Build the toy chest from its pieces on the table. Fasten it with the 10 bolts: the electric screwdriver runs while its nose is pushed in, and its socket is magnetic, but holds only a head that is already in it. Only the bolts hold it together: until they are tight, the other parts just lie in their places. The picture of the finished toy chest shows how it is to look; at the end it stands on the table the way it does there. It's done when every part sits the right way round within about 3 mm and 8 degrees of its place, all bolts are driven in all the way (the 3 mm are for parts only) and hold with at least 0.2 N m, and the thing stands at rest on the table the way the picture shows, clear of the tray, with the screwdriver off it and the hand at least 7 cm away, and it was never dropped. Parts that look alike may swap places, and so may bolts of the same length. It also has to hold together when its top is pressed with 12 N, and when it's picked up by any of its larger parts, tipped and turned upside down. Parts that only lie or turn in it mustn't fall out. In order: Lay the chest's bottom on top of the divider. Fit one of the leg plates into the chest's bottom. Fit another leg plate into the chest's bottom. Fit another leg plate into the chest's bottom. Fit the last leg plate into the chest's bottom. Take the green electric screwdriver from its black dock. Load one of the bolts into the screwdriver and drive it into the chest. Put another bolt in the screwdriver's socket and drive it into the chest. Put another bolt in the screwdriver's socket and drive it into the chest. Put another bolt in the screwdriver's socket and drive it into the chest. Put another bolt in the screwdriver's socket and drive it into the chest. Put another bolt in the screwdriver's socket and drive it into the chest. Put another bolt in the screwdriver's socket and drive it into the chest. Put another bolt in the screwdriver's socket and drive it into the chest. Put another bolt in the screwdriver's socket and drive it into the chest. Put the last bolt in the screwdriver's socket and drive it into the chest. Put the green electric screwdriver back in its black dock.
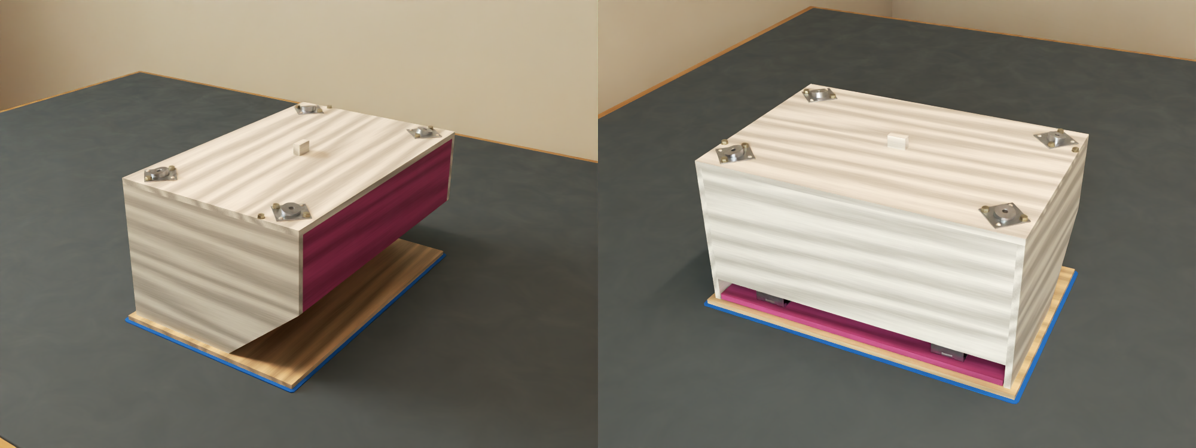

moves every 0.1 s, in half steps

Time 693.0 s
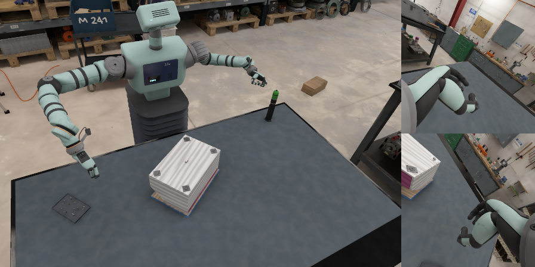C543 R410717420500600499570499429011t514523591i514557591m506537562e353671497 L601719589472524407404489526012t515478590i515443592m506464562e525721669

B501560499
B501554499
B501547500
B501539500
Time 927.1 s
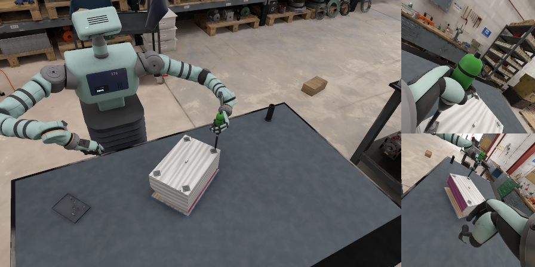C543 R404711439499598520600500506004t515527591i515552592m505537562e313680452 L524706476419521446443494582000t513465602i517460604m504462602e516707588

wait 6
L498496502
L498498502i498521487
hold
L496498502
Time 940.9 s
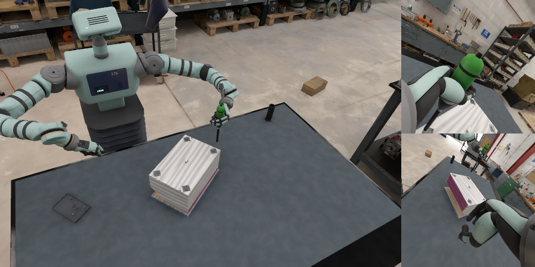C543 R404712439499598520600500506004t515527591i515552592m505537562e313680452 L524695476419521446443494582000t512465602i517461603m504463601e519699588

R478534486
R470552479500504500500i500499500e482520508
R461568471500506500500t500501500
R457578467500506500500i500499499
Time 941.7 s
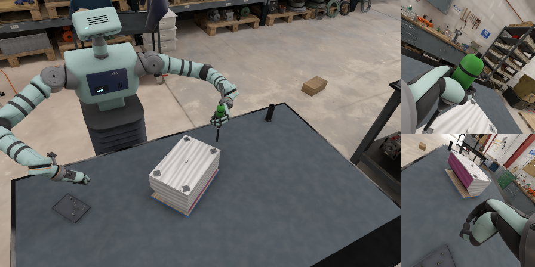C543 R387745425501598521600500499000t515533588i516546589m505537559e305694457 L524695476419521446443494582000t512465602i517461603m504463601e519699588

R463592471t499498502i499502502m500500503
R467594477498504500500t499496502m500499503
R472596481
R478590482m500500501
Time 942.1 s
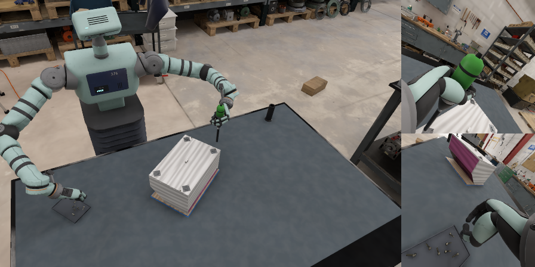C543 R380767419501598521600499497000t514530590i515549592m506536562e307706460 L524695476419521446443494582000t512465602i517461603m504463601e519699588

R482576484498502500500
R486558490
R492538496
R494522500
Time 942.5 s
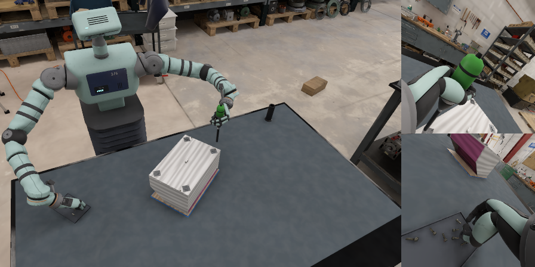C543 R378779417501598521600499496000t514530590i515549592m506536562e312714461 L524695476419521446443494582000t512465602i517461603m504463601e519699588

R496508500 Li498521487
hold
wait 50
Rt500499500i500501499
R500498506
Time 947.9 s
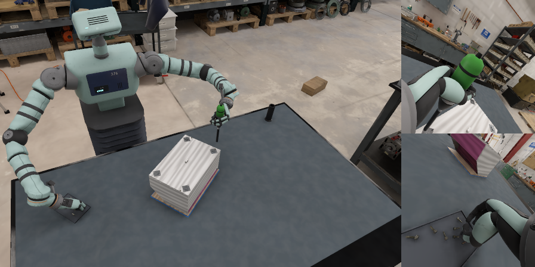C543 R378780417501598520600500496001t514529590i515549592m506536562e312714461 L524695476419521446443494582000t512465602i517461603m504463601e519700588

R504500510500502500500i500501500
R510504516t500498500i499502500
R514508522500502500500i500502500e500500502
R510510520500502500500i500502500
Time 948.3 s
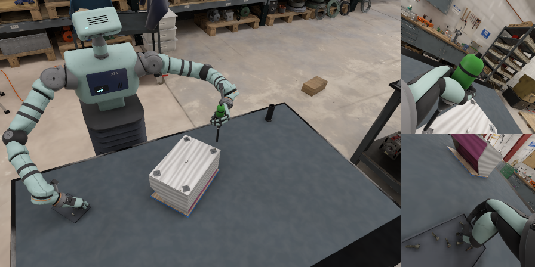C543 R380781420501598520600500495003t514528590i515551591m506536562e312714462 L524695476419521446443494582000t512465602i517461603m504463601e519699588

R504510512
R500508508
R498504504500502500500 Lt507482492
R500502500500510500500
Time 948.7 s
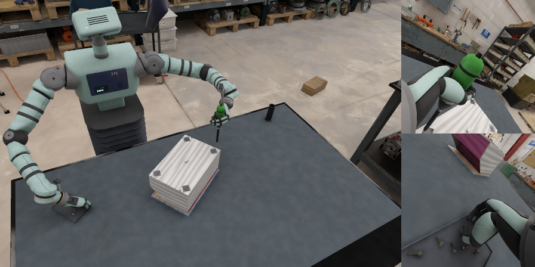C543 R381783422501598520600500494004t514527590i515552591m506536562e312715463 L524695476419521446443494582000t512465602i517461603m504463601e519699588

R502498500500518498500
R502496500498526498500
R504496500498534500500
R506498500500536500500
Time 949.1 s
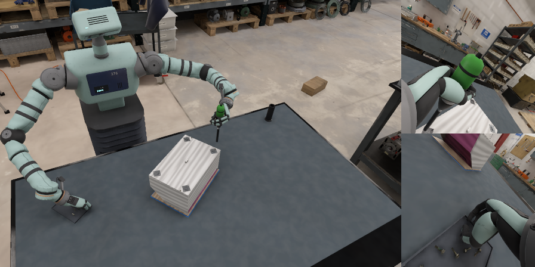C543 R382784421505598519597500474004t514527590i515552591m506536562e308715464 L524695476419521446443494582000t512466602i517461603m504463601e519699588

R504498498500536500500
R502498500500530500500
R502496500500520498500
R500490500500510498500
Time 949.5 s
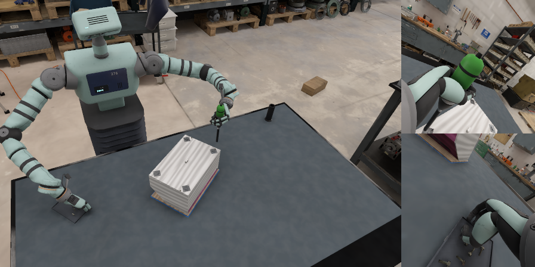C543 R383784420510598518589500454004t514527590i515552591m506536562e305713464 L524695476419521446443494582000t512466602i517461603m504463601e519699588

R498484500t500501500i500499500
R490480498496502494500t500502500
R480478494492504486500t501504499i501496499m500500498
R474484491490504482500t501507497i501494497m500500497
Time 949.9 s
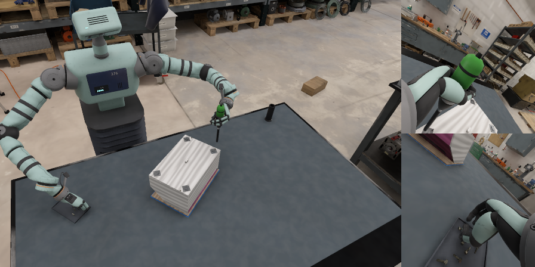C543 R382780419515598514587494451002t515529590i515551591m506536562e301711466 L524695476419521446443494582000t512466602i517461603m504463601e519699588

R472492489490504480500t501509496i501491496
R480498492494504484500i501494497m500500497
R490500498t499496503i499503503m500500502
Rm500500502
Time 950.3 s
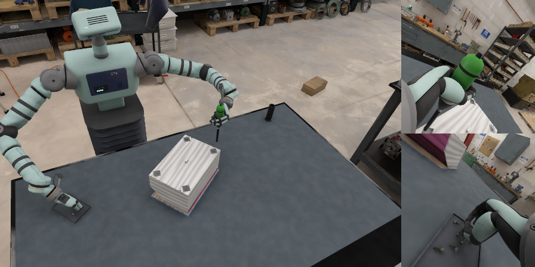C543 R378779418525596509585483450000t515535588i516545589m506536559e298715470 L524695476419521446443494582000t512466602i517461603m504463601e519699588

hold
R498496502m500500502
Rt500499500i500501500
hold
hold
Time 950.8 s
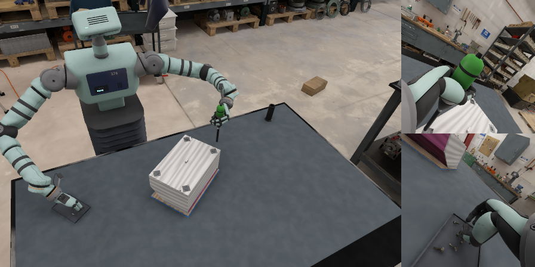C543 R378779418525596509585483450000t514530590i515549592m506536562e297714470 L524695476419521446443494582000t512466603i517461603m504463601e519699588

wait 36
Lt507482493
hold
hold
hold
Lt507481492
hold
hold
hold
hold
R498496502
R496492504500498502500
R490488508502494506500
R482488512504490510500
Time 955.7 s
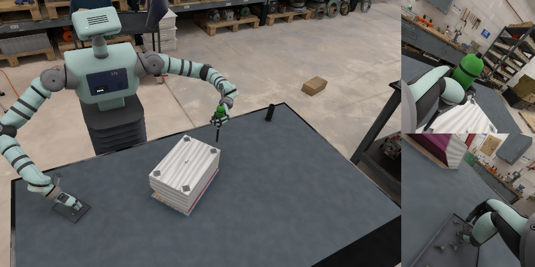C543 R377778418523597510586485451000t514530590i515549592m506536562e297713470 L524695476419521446443494582000t512466603i517461603m504463601e519699588

R474490517506484514500
R466494521508480518500
R462498523508480520500
R464500523508482518500
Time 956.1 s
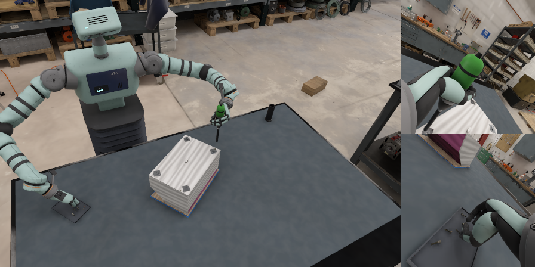C543 R370778423508598518593499463000t514530590i515549592m506536562e295708469 L524695476419521446443494582000t512466603i517461603m504463601e519699588

R470502519506484516500
R480504512504488512500
R488504508502494506500
hold
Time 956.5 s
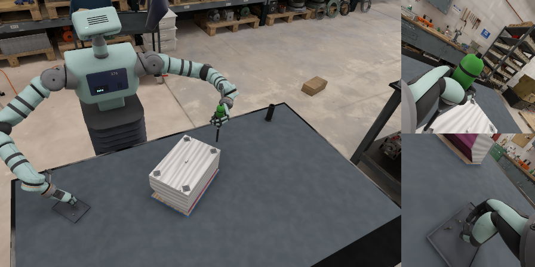C543 R365779426498598521595508471000t514530590i515549592m506536562e295707468 L524695476419521446443494582000t512466603i517461603m504463601e519699588

hold
hold
hold
hold
hold
hold
hold
hold
hold
hold
Li498520488
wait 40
R498498504
R502502508500498500500
R506508510
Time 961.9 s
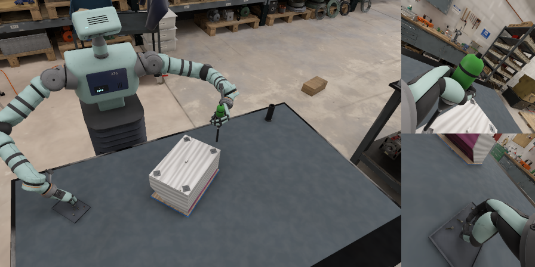C543 R366780427498598521596508472000t514530590i515549592m506536562e295707468 L524695476419521446443494582000t512466603i517461604m504463601e519699588

R510514514500496500500e512506496
R512518518500494500500
R510516514
R506514508
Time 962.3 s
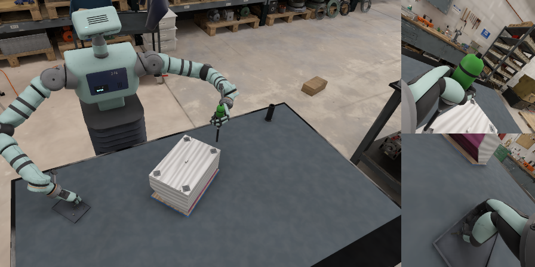C543 R368784429497598522596508475000t514530590i515549592m506536562e297709468 L524695476419521446443494582000t512466603i517461604m504463601e519699588

R500510504
R498506502
R498502502
hold
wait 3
